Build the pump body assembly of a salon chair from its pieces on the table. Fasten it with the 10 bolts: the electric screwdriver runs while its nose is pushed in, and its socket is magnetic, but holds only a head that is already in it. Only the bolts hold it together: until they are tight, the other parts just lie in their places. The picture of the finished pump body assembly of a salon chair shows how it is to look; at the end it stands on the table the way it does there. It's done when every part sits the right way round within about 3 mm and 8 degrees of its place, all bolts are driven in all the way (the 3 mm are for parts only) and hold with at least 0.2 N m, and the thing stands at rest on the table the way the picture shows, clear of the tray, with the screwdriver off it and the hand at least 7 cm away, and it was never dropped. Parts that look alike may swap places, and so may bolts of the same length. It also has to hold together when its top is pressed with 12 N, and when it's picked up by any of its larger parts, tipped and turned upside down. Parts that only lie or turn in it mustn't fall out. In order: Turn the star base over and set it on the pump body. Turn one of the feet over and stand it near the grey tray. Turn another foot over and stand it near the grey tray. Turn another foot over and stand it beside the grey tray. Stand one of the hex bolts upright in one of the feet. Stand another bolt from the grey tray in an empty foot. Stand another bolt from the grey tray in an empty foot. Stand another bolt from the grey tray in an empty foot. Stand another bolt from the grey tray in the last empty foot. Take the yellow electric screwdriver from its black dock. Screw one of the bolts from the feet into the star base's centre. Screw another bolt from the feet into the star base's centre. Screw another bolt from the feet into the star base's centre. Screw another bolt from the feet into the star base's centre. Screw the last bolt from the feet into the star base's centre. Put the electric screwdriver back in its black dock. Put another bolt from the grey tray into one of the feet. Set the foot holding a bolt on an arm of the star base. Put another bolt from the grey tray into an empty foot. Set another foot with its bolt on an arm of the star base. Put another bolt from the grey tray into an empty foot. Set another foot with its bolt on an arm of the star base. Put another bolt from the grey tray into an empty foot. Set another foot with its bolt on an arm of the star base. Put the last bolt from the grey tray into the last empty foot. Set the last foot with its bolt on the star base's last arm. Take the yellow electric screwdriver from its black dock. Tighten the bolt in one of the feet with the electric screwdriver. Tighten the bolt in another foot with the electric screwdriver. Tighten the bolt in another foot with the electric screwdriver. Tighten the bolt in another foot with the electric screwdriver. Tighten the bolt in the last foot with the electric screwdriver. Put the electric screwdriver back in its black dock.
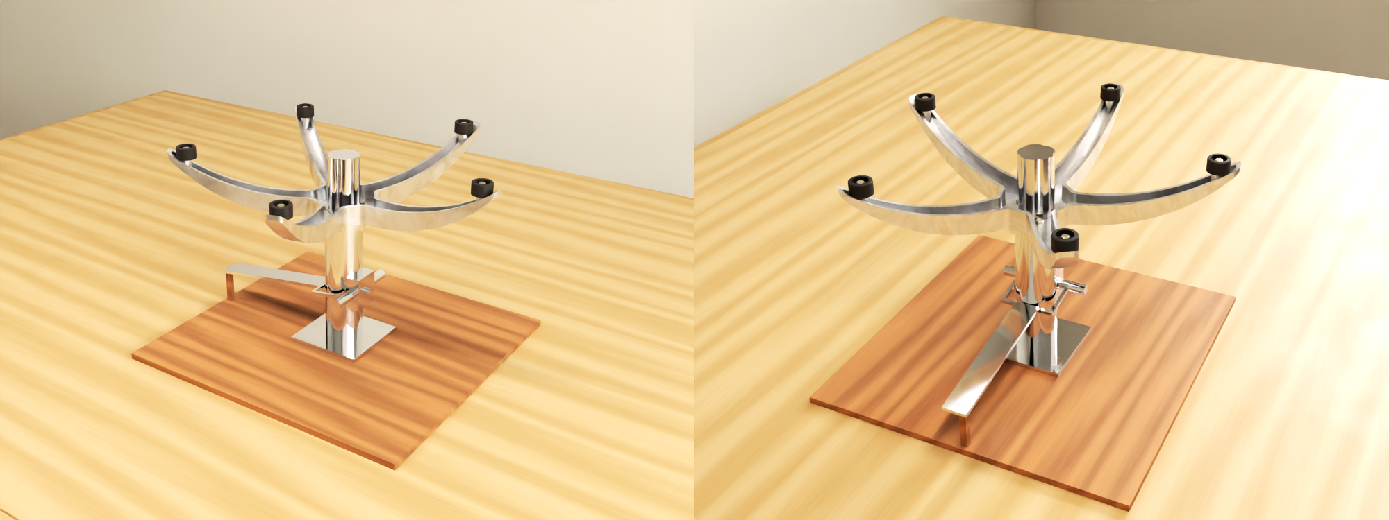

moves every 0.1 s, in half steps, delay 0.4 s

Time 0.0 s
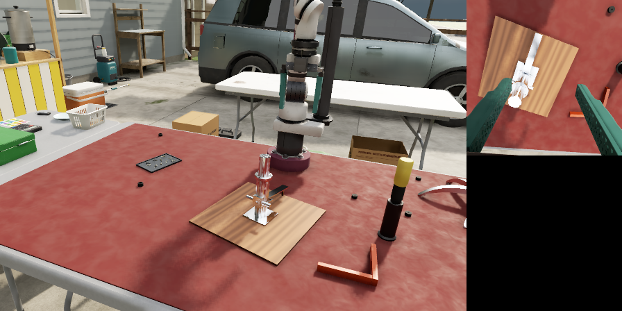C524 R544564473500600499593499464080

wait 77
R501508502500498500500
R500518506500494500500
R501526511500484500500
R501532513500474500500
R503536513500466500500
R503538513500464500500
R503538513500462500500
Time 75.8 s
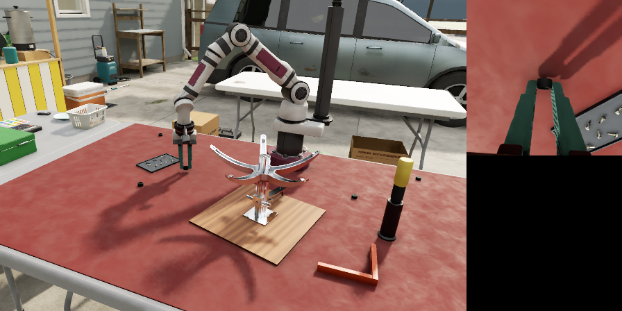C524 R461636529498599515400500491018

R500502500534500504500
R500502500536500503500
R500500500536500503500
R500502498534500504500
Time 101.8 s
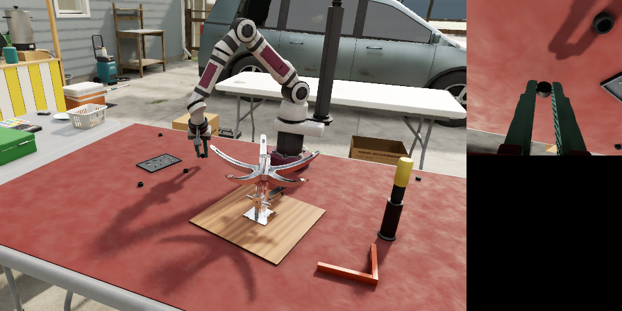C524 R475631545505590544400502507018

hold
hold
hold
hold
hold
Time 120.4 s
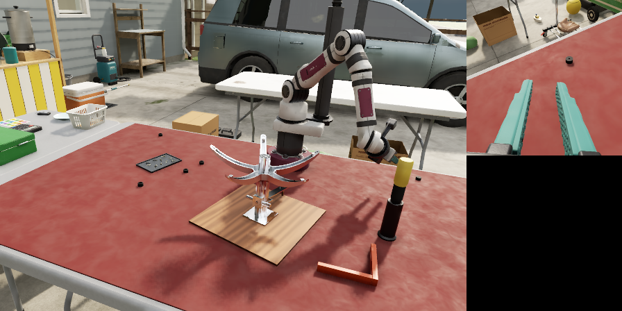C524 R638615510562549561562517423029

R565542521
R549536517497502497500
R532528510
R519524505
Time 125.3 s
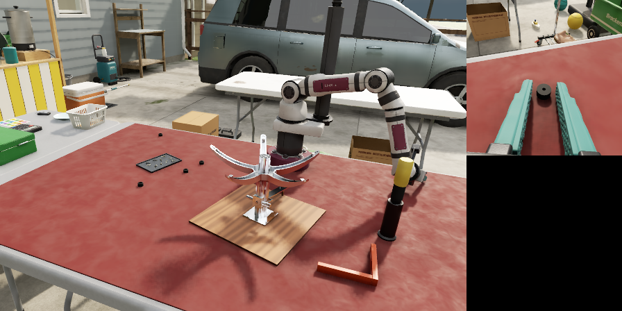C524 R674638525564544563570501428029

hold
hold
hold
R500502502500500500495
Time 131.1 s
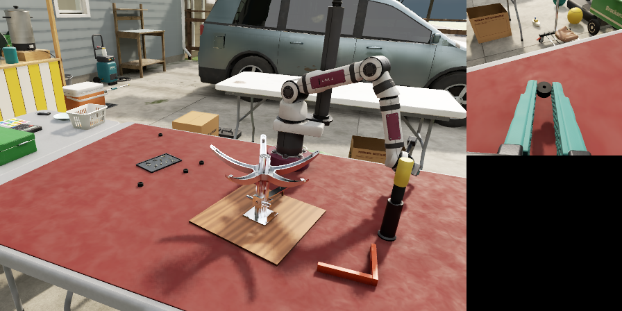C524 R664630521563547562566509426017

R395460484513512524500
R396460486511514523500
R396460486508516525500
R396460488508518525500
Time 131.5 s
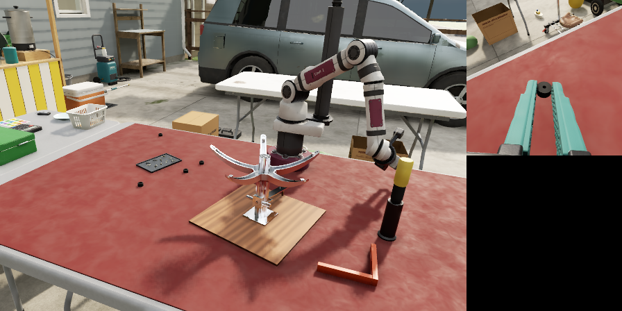C524 R643622517559552561558525423017

R395462490508520527500
R395466492508522527500
R396470494507524529500
R400476495507526529500
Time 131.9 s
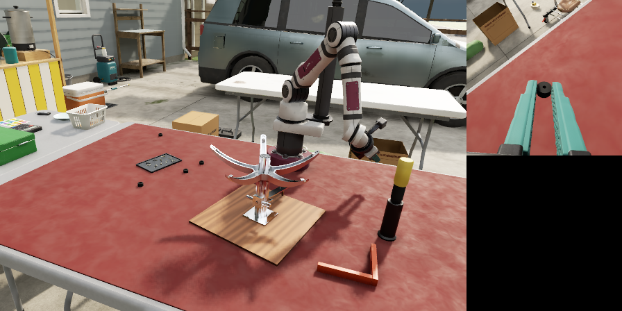C524 R624615514558556559546537419017

R404480496505528528500
R406484497506528526500
R409488500508528527500
R413492501508528527500
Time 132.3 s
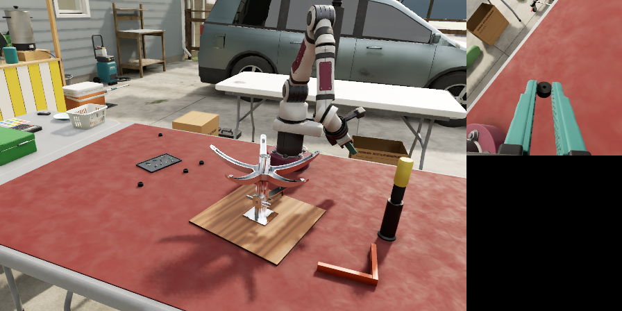C524 R600606512557565551521548415017

R417494504507528529500
R417496504508528527500
R416498506508530527500
R418500508508530525500
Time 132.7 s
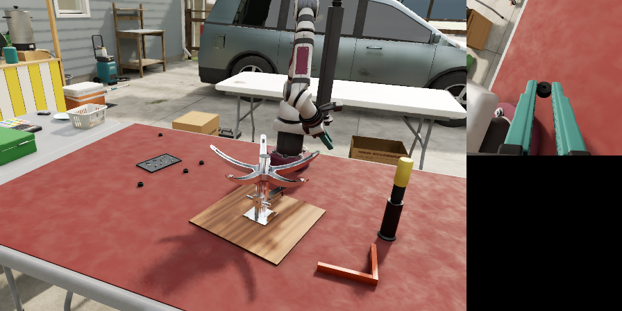C524 R581602511554573542494553415017

R419500510510530525500
R417502512510530525500
R416504514512530526500
R415508518513530524500
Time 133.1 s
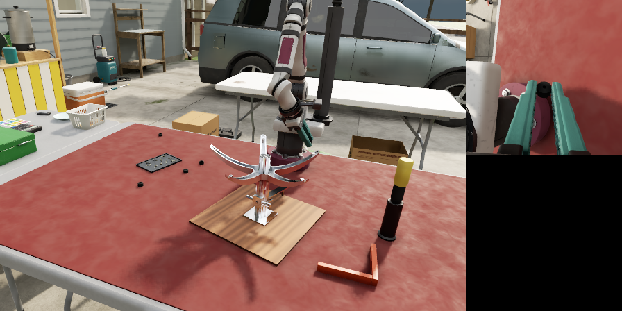C524 R567601512550579535471554421017

R414510522515530522500
R413512525515530522500
R413514527515530522500
R411516533515530522500
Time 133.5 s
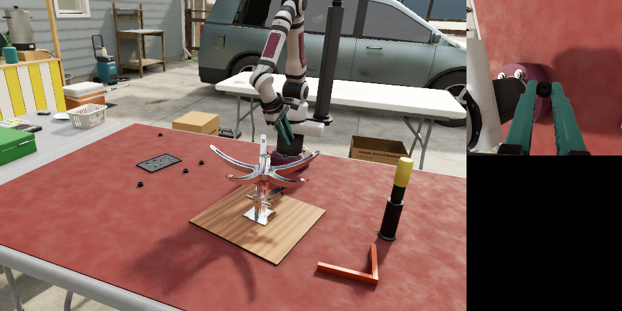C524 R548601515543585529443551436017

R408518539517530523500
R407522542517530523500
R404526546517530521500
R402528552515530520500
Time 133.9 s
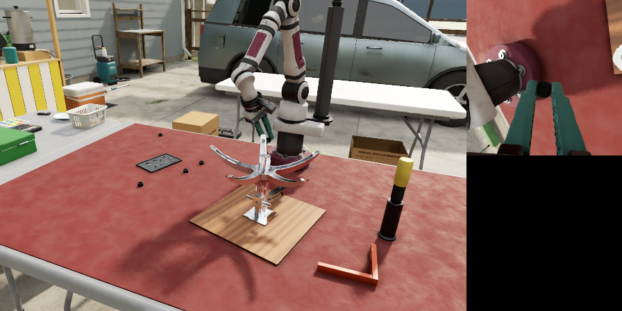C524 R531604519538588529424547455017

R401530556515528520500
R403532558515528522500
R405534558515526522500
R406534561515524522500
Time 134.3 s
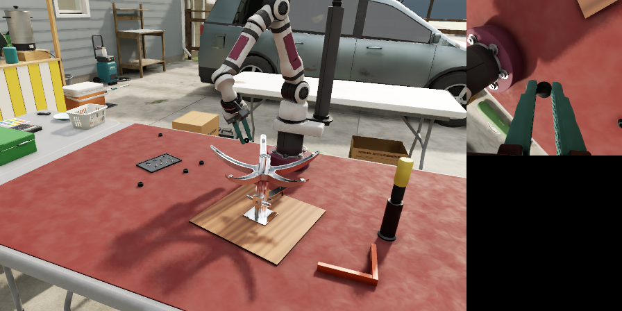C524 R515607526533589530412541476017

R407536565514522520500
R411536566513520522500
R413538569511518521500
R414538569511518521500
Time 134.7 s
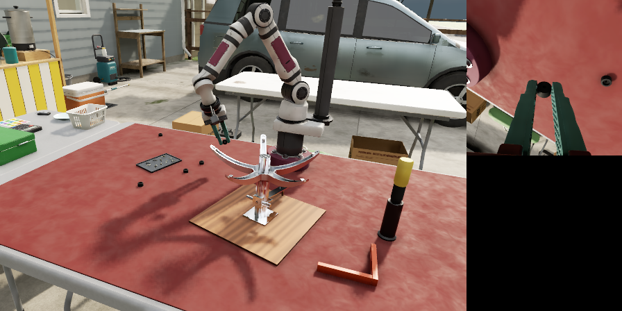C524 R494614539528590533404529502017

R421538569512516519500
R435536560510514517500
R448534551506510516500
R463532540505508512500
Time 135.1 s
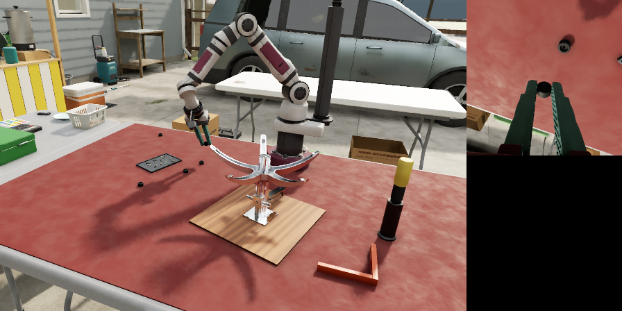C524 R476622552522590537403516519017

R474532529504504509500
R486528515503502505500
R493522504
R498512501
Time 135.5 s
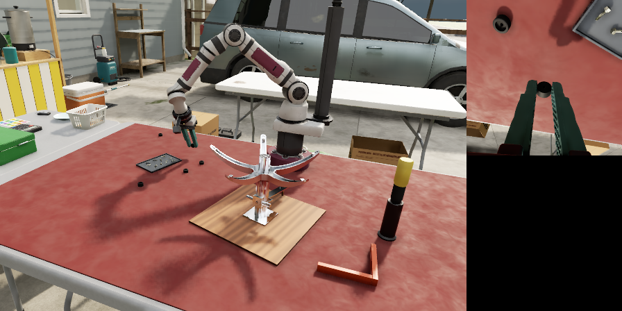C524 R464629563517590540404506529017

hold
hold
hold
hold
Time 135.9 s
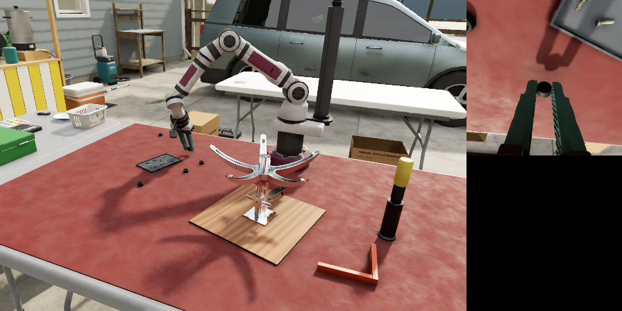C524 R459635568514590542405500532017

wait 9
R500502500
R500508500
R500512500500500502500
R500514500
R500512500
R500510500
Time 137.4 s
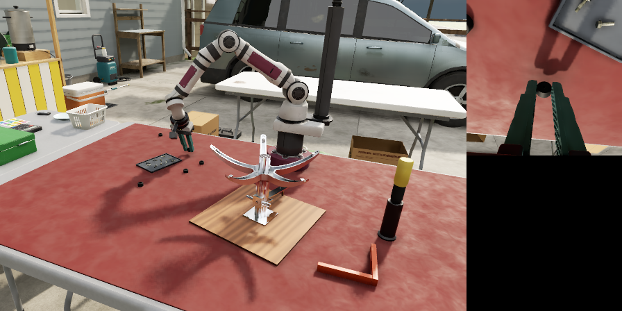C524 R459636568514590542405500532017

R500506500500502500514
R500504500500502500508
hold
hold
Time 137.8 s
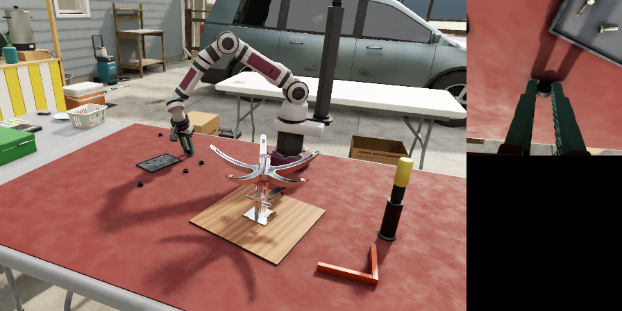C524 R459638568513590541405499532017

hold
hold
R500498500496500501500
R500496500489500503500
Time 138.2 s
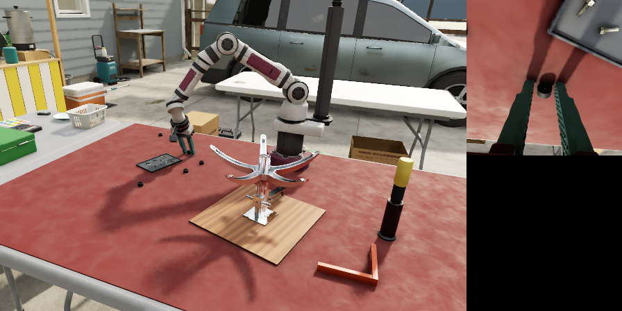C524 R459639568514590542406499533026

R500496500482500506500
R502498500473500510500
R502498500466500512500
R500496502464500512500
R500496502462500511500
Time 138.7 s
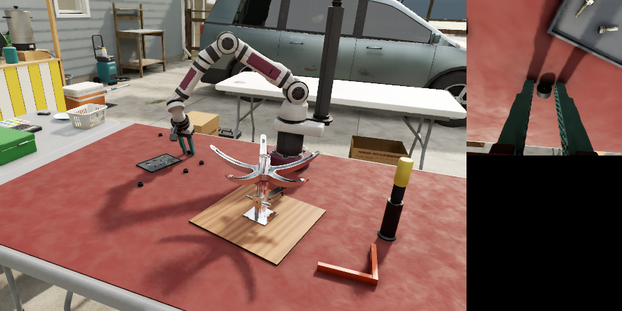C524 R459639568513591540406500533025

R500498502462500513500
R501498502464500513500
R501500502464500512500
R500500502464500512500
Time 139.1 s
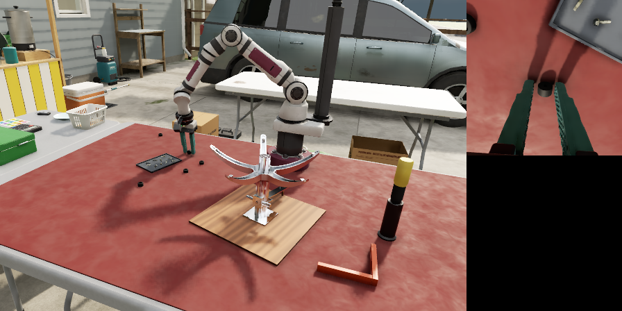C524 R459638568506598518406500533025

R500502500464500512500
R502502500464500512500
R501502502464500513500
R500502502464500513500
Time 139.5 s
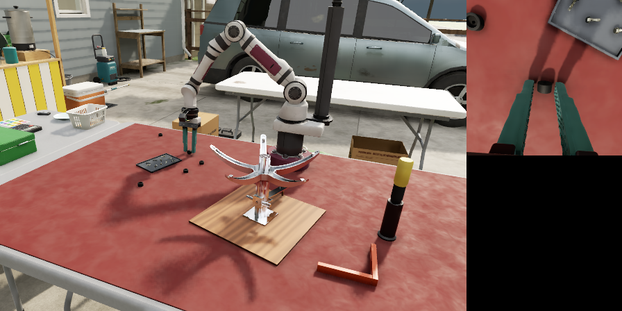C524 R459638569497600492406500533025

R500502500464498513500
R500502500467498510500
R500504502475500508500
R500504502484500506488
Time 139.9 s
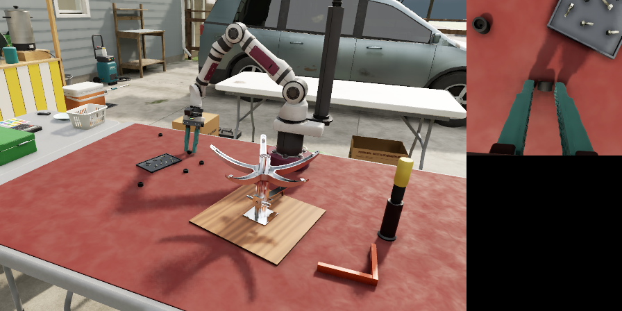C524 R460639569488593467406500533025

hold
hold
hold
hold
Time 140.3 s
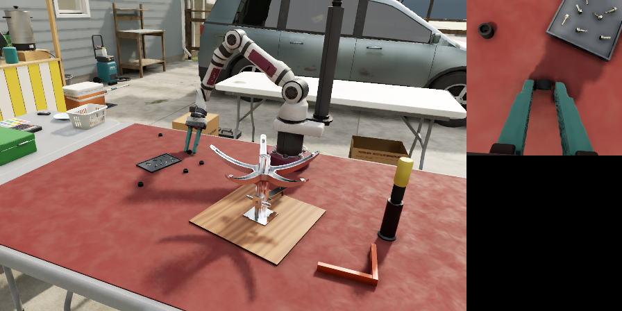C524 R459639569482582446406500533025

hold
hold
hold
hold
hold
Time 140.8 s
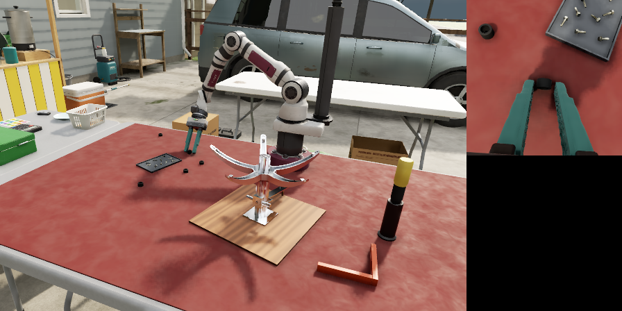C524 R459639569480580444406500533025

R500500498500500500495
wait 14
R500500500505500497500
R500498500509500496500
R500496500518500494500
R500496502527500492500
